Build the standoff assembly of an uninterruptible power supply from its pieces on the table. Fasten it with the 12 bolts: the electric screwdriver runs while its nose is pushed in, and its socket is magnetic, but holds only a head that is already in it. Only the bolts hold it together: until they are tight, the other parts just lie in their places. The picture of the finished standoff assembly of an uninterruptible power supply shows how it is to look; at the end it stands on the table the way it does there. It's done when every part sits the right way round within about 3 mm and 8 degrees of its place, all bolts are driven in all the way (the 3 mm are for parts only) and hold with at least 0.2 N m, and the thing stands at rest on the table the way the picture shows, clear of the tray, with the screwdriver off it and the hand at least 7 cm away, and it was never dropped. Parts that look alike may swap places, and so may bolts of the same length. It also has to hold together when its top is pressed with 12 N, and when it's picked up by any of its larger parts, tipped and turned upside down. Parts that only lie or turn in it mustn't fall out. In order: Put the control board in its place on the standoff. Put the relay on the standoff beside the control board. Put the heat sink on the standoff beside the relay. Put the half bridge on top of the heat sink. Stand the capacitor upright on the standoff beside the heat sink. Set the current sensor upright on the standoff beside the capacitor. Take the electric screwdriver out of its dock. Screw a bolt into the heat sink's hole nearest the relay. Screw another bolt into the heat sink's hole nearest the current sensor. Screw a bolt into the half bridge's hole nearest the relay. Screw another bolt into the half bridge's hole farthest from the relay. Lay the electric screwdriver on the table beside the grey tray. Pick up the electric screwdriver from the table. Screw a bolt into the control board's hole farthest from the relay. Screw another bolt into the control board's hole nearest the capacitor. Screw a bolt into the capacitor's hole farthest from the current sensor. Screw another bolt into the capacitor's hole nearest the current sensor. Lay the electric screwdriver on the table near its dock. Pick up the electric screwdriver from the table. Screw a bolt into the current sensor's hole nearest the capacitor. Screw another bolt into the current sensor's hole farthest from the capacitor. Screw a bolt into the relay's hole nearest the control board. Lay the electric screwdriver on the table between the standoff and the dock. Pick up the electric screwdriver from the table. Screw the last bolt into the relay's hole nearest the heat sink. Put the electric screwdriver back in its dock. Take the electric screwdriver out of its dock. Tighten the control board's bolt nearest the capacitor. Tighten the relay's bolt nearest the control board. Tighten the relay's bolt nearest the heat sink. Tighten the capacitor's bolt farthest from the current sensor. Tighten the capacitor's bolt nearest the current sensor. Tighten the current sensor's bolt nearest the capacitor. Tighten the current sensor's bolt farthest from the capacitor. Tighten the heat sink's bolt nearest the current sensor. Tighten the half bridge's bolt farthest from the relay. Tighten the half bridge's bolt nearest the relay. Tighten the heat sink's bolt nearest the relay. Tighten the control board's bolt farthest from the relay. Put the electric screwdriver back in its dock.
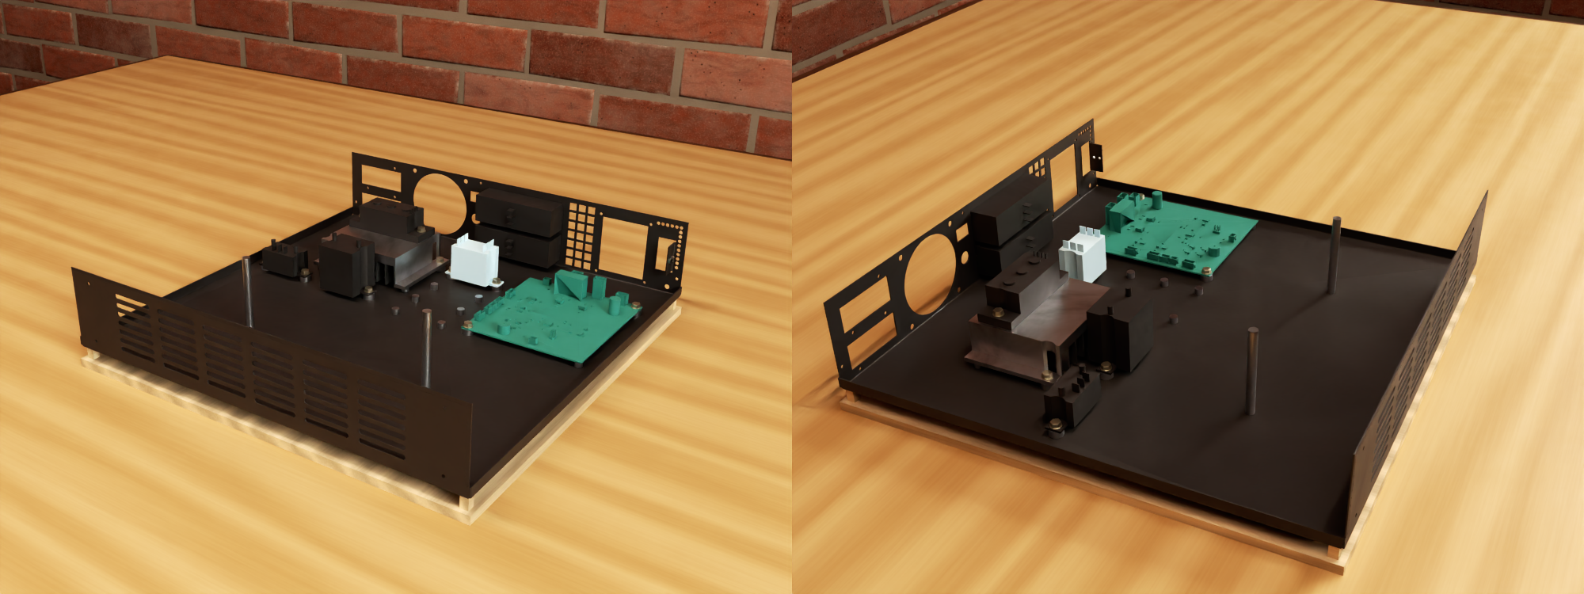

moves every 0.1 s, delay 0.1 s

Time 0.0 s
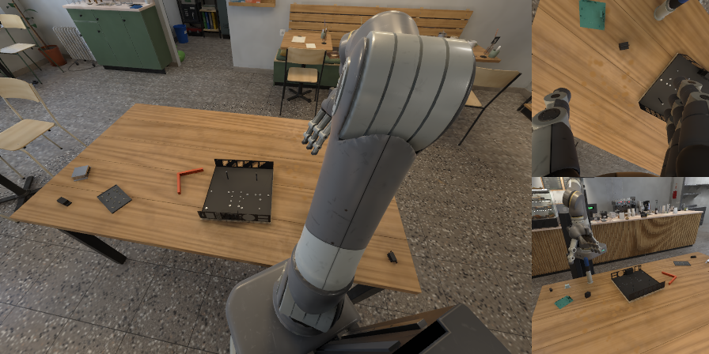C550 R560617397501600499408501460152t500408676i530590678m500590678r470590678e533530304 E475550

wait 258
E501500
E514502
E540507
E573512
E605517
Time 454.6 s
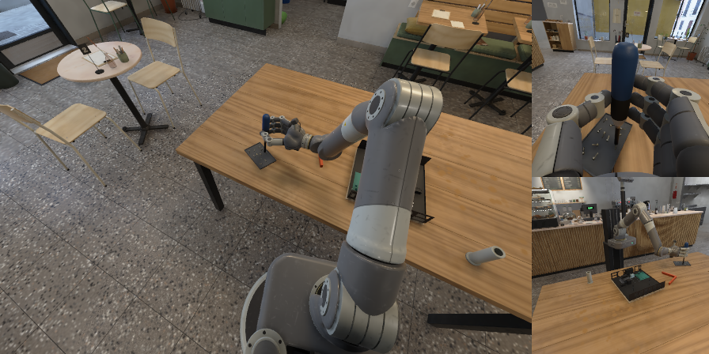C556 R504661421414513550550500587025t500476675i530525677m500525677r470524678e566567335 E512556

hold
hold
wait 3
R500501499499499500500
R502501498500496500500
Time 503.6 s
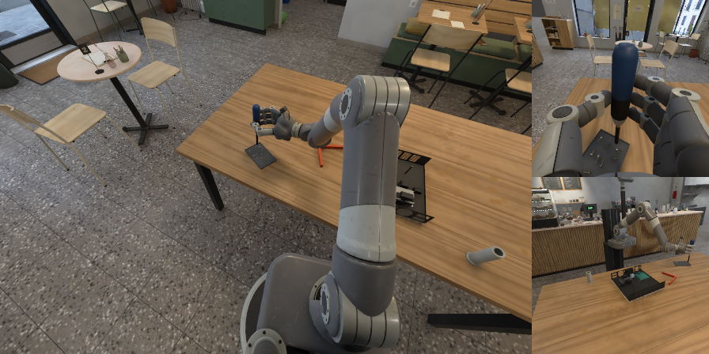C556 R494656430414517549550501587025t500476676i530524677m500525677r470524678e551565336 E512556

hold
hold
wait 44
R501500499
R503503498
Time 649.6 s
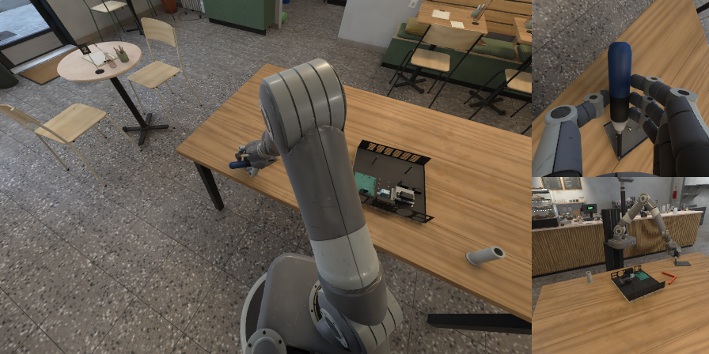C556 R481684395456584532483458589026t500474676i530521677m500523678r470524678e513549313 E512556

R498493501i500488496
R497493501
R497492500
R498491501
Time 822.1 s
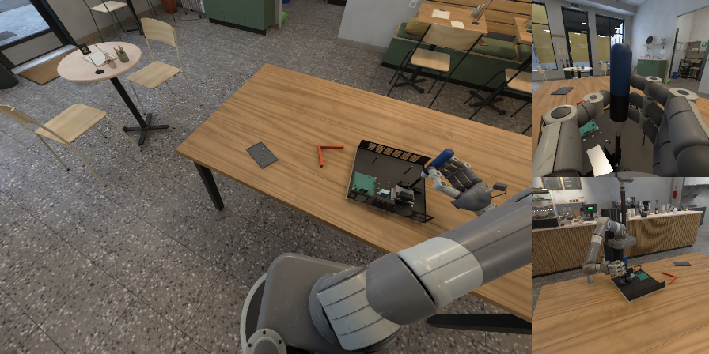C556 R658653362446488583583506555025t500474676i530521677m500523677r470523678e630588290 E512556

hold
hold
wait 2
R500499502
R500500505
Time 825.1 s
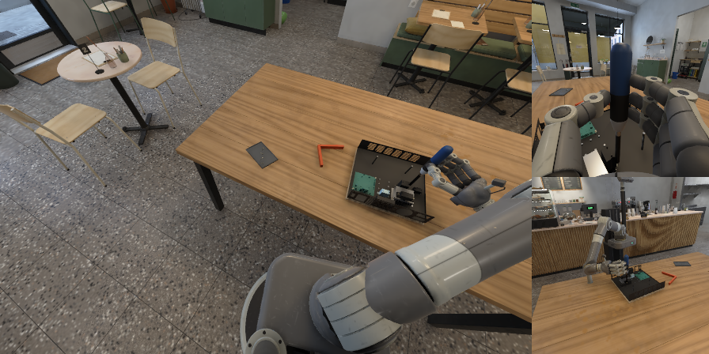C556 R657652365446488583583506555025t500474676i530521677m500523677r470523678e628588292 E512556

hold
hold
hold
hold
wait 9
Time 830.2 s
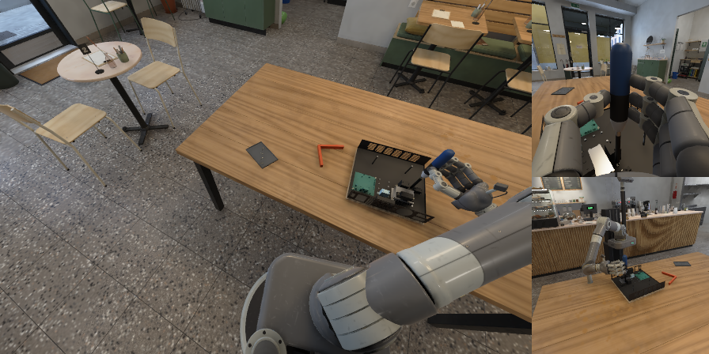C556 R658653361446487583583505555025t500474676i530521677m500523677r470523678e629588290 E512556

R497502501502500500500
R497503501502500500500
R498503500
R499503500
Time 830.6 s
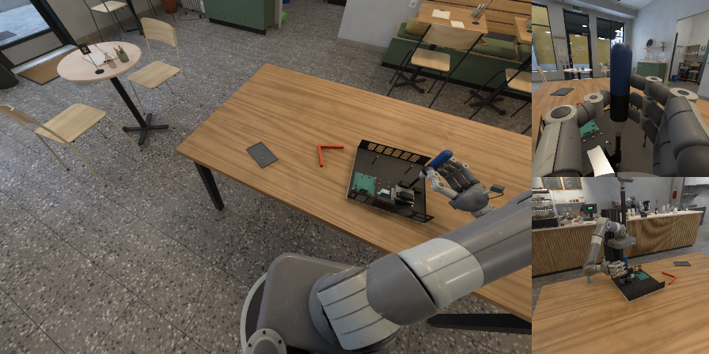C556 R657654362446485583583504555025t500474676i530521677m500523677r470523678e630589290 E512556

R499502500
R499502500
R500502500r500488497
hold
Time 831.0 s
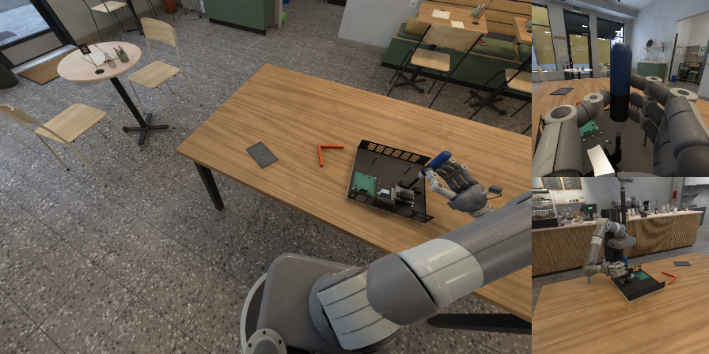C556 R657655362446485583583504555025t500474676i530521677m500523677r470523678e631590290 E512556

hold
hold
Rr500488496
hold
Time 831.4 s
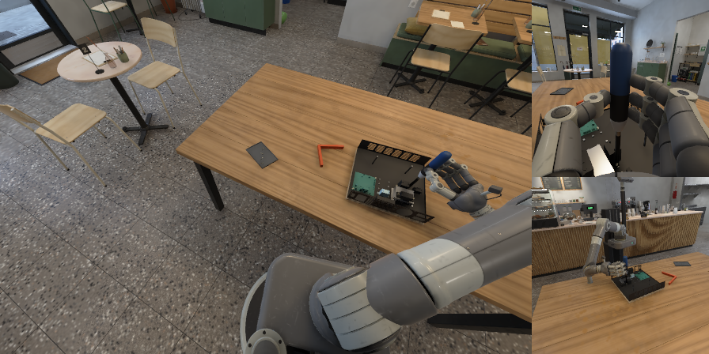C556 R657655362446485583583504555025t500474676i530521677m500523678r470523678e631590290 E512556

hold
hold
hold
Rt500523491
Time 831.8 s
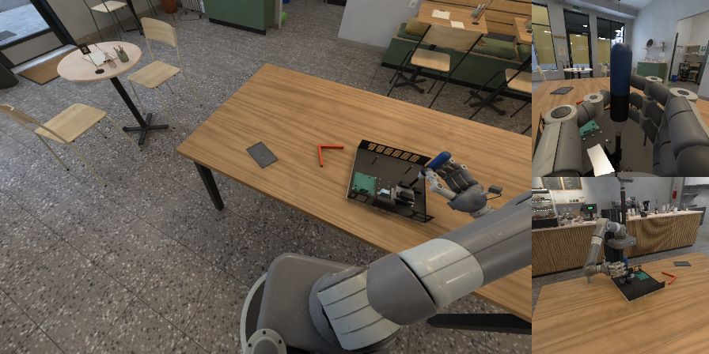C556 R657655362446485583583504555025t500474676i530521677m500523678r470523678e631590290 E512556

hold
hold
hold
hold
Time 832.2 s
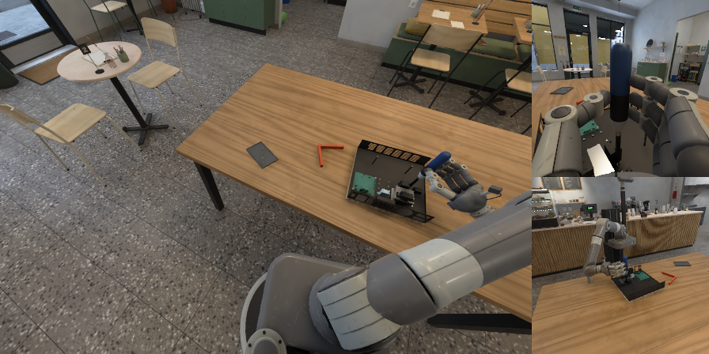C556 R657655362446485583583504555025t500474676i530521677m500523678r470523678e631590290 E512556

hold
hold
hold
R500501500
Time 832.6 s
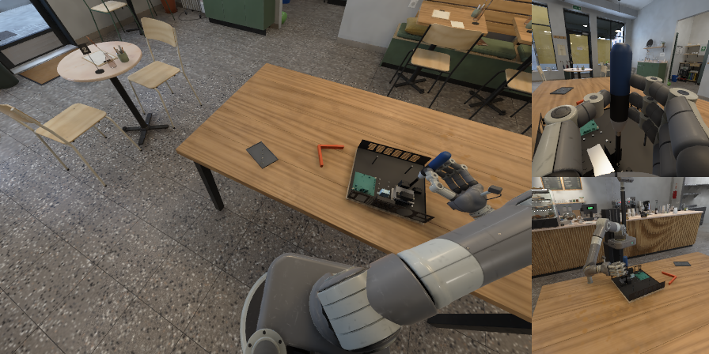C556 R657655362446485583583504555025t500474676i530521677m500523678r470523678e631590290 E512556

R500502501
R500503501
R500504501
R500505501r500487496
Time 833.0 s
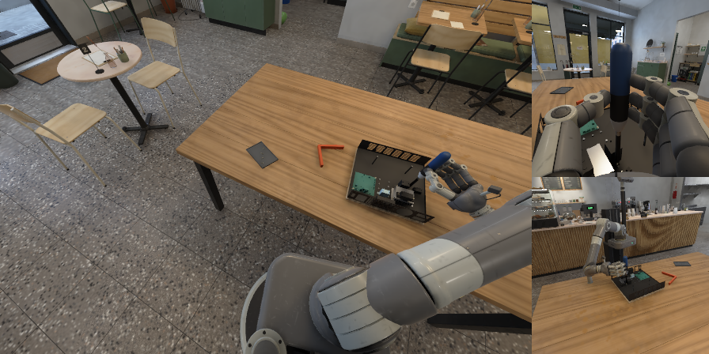C556 R657656362446485583583503555025t500474676i530521677m500523678r470523678e632591290 E512556

hold
R501505501
hold
hold
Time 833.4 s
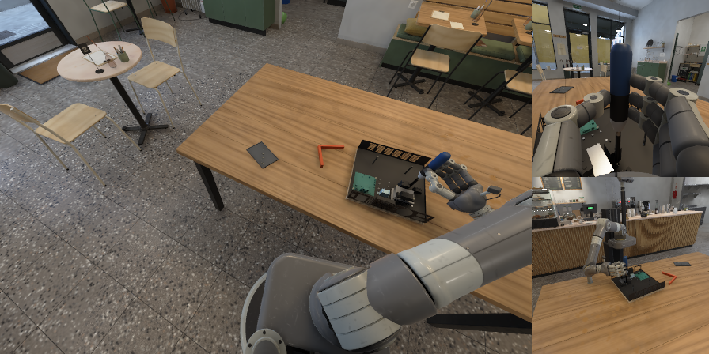C556 R658656362446485583583503555025t500474676i530521677m500523678r470523678e632591290 E512556

hold
hold
hold
hold
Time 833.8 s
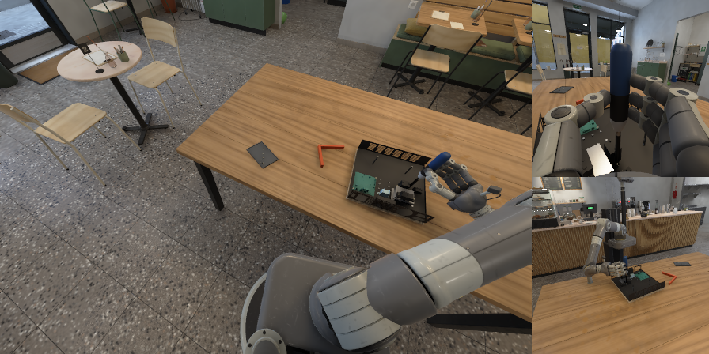C556 R658656362446485583583503555025t500474676i530522677m500523678r470523678e632591290 E512556

hold
hold
hold
hold
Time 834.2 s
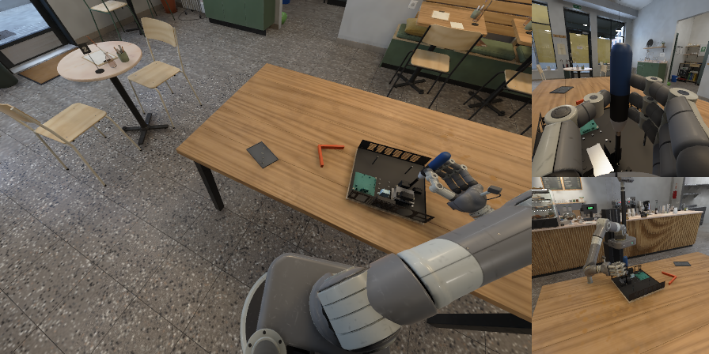C556 R658656362446485583583503555025t500474676i530522677m500523678r470523678e632591290 E512556

hold
hold
hold
hold
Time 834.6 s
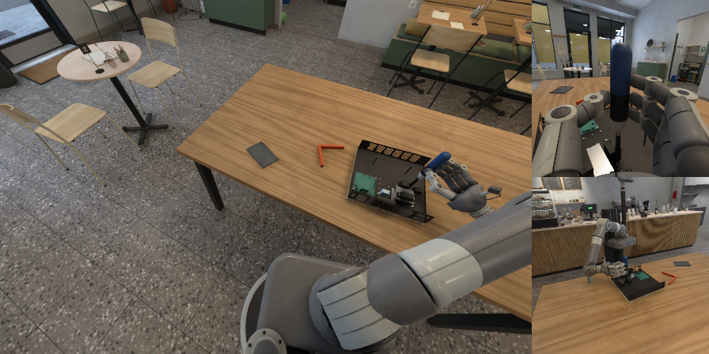C556 R658656362446485583583503555025t500474676i530521677m500523678r470523678e632591290 E512556

hold
hold
hold
hold
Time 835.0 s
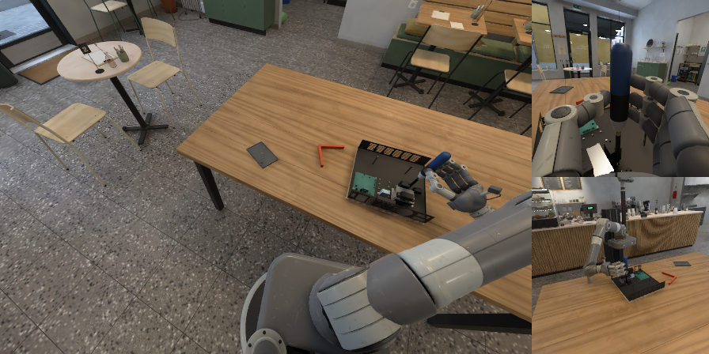C556 R658656362446485583583503555025t500474676i530521677m500523678r470523678e632591290 E512556

hold
Rm500485495
hold
hold
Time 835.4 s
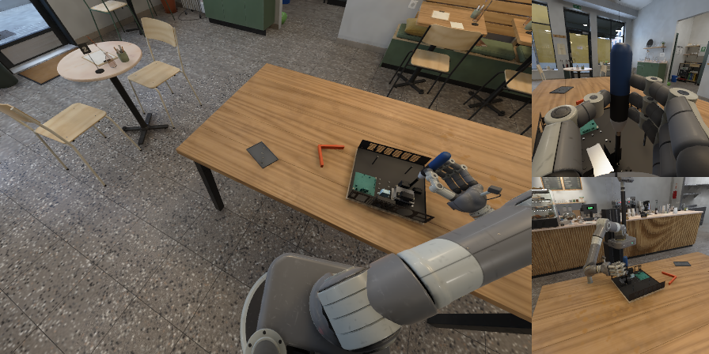C556 R658656362446485583583503555025t500474676i530522677m500523678r470523678e632591290 E512556

hold
hold
hold
hold
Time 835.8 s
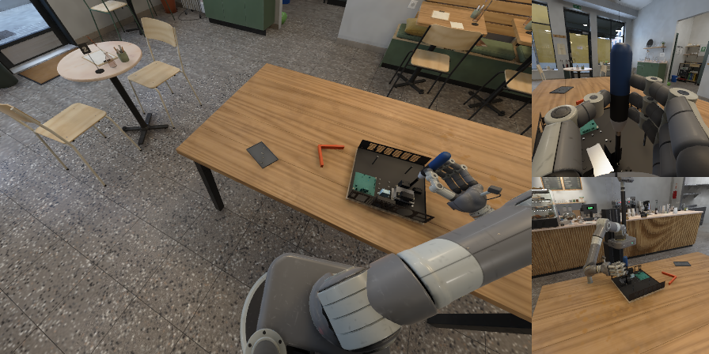C556 R658656362446485583583503555025t500474676i530522677m500523678r470523678e632591290 E512556

hold
hold
hold
hold
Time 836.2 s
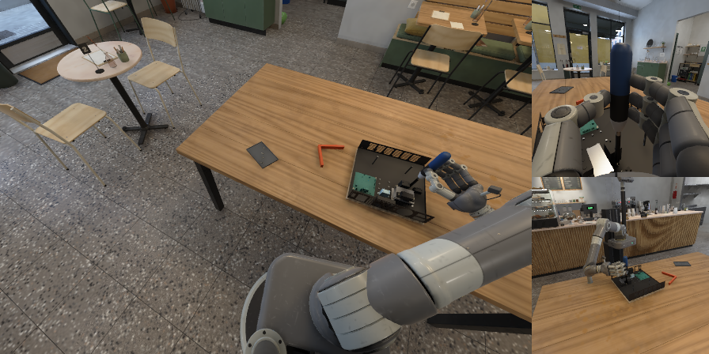C556 R658656362446485583583503555025t500474676i530522677m500523678r470523678e632591290 E512556

hold
Rr500487495
hold
hold
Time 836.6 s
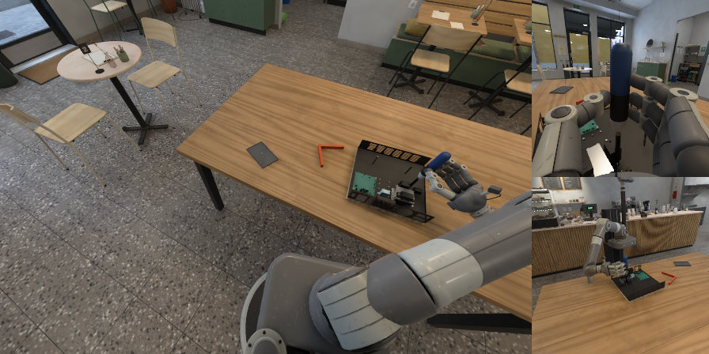C556 R658656362446485583583503555025t500474676i530522677m500523678r470523678e632591290 E512556

hold
hold
hold
hold
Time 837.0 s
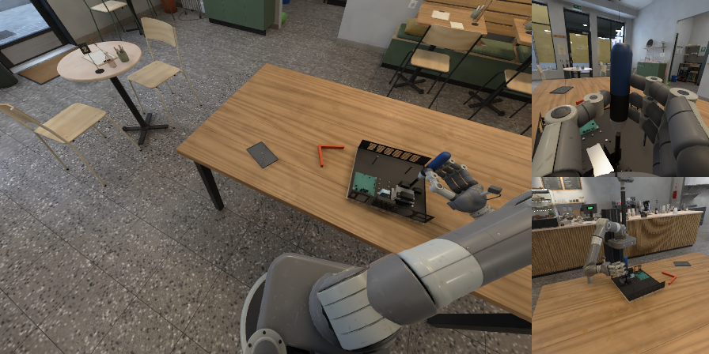C556 R658656362446485583583503555025t500474676i530522677m500523678r470523678e632591290 E512556

hold
hold
hold
hold
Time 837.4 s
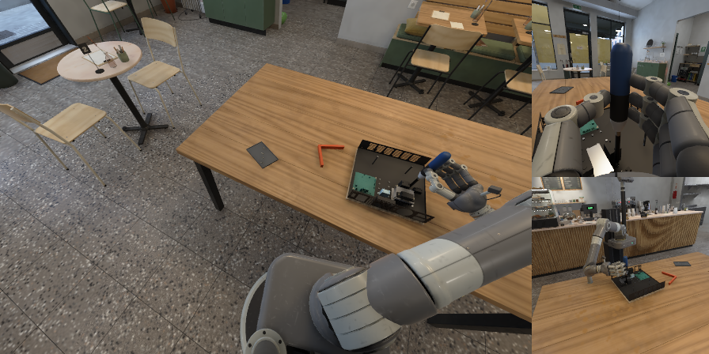C556 R658656362446485583583503555025t500474676i530522677m500523678r470523678e632591290 E512556

hold
hold
hold
hold
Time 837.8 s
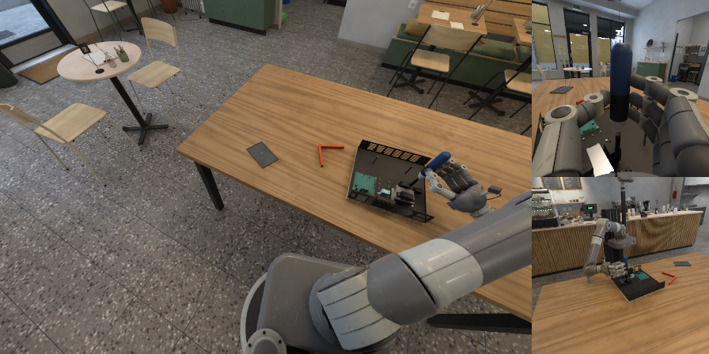C556 R658655362446485583583503555025t500474676i530522677m500523678r470523678e632591290 E512556

hold
hold
hold
hold
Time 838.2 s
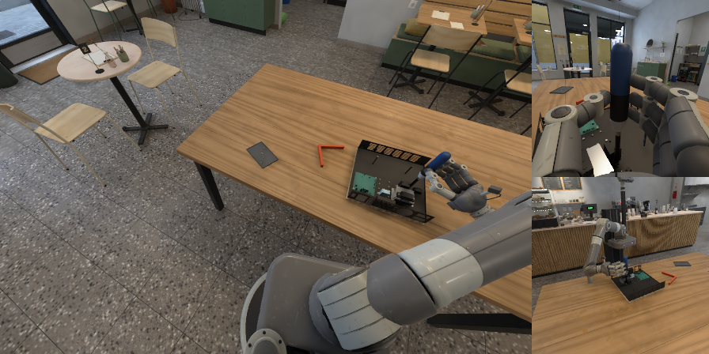C556 R658656362446485583583503555025t500474676i530522677m500523678r470523678e632591290 E512556

hold
hold
hold
hold
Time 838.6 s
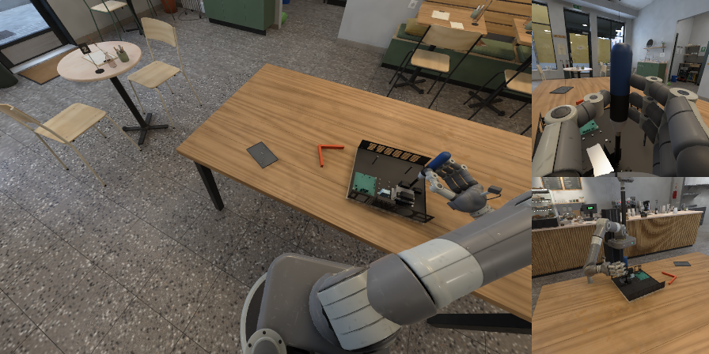C556 R658655362446485583583503555025t500474676i530522677m500523678r470523678e632591290 E512556

hold
hold
hold
hold
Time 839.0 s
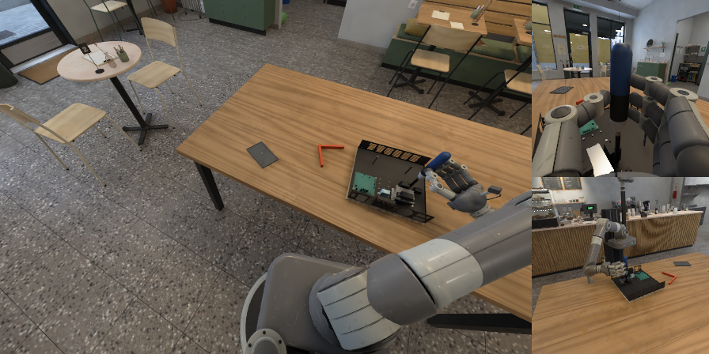C556 R658655362446485583583503555025t500474676i530522677m500523678r470523678e632591290 E512556

Ri500488495
hold
hold
hold
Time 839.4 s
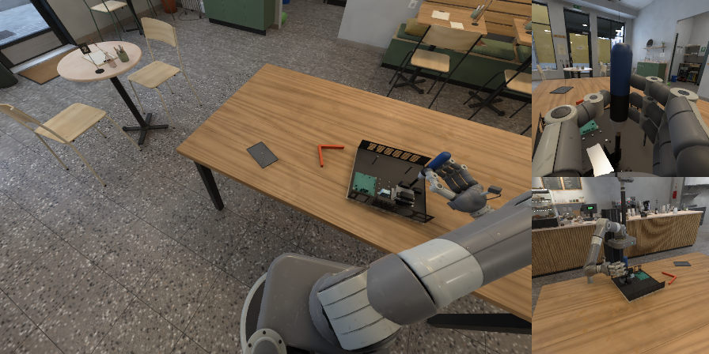C556 R658656362446485583583503555025t500474676i530522677m500523678r470523678e632591290 E512556

Ri500488496
hold
hold
hold
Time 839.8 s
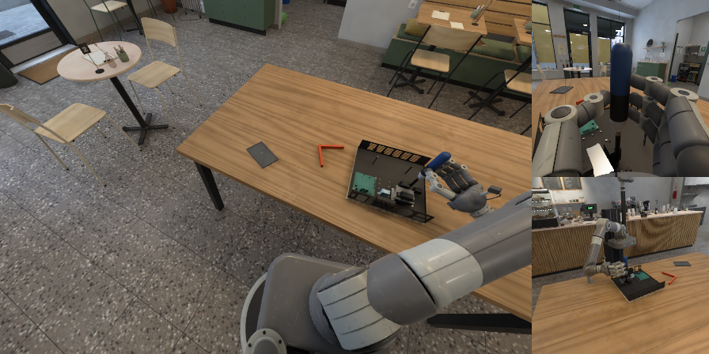C556 R658656362446485583583503555025t500474676i530522677m500523678r470523678e632591290 E512556

hold
hold
hold
hold
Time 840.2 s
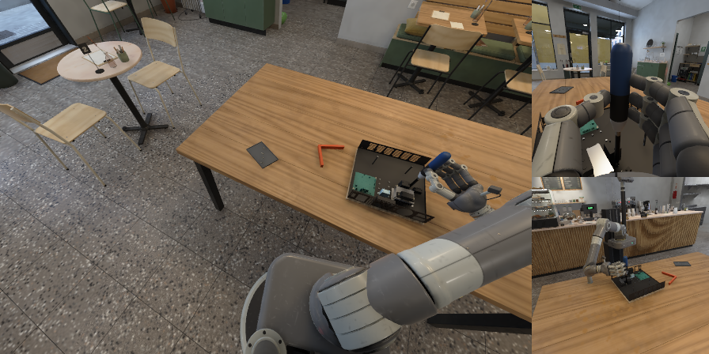C556 R658656362446485583583503555025t500474676i530522677m500523678r470523678e632591290 E512556

hold
hold
hold
hold
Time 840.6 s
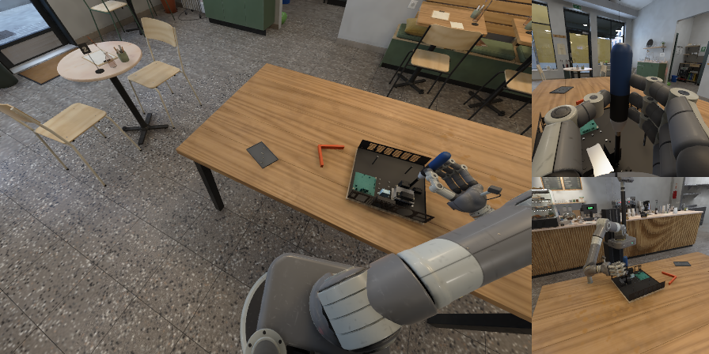C556 R658656362446485583583503555025t500474676i530522677m500523678r470523678e632591290 E512556

hold
hold
hold
hold
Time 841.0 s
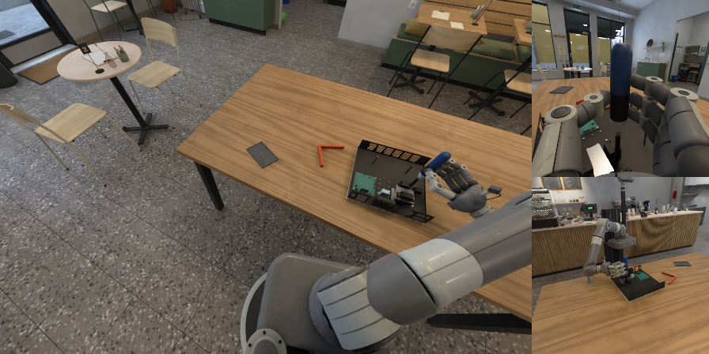C556 R658656362446485583583503555025t500474676i530522677m500523678r470523678e632591290 E512556

hold
hold
hold
hold
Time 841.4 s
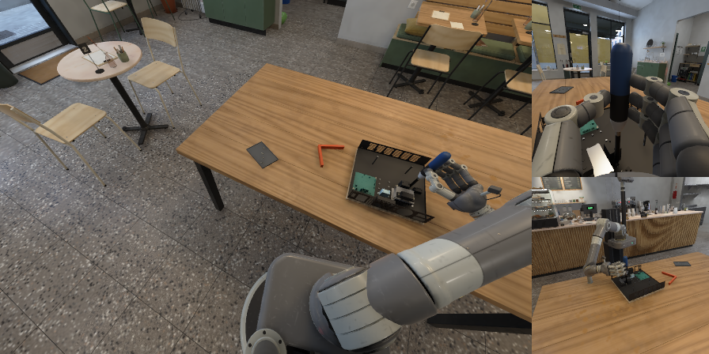C556 R658656362446485583583503555025t500474676i530522677m500523678r470523678e632591290 E512556

R500504501
R500502501
R500500501
R500498501
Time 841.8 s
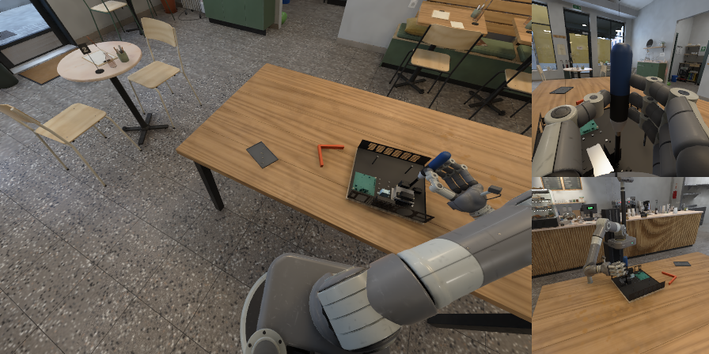C556 R657655362446485583583503555025t500474676i530522677m500523678r470523678e631590290 E512556

R500495502
R500493501
R499491500
R500490500
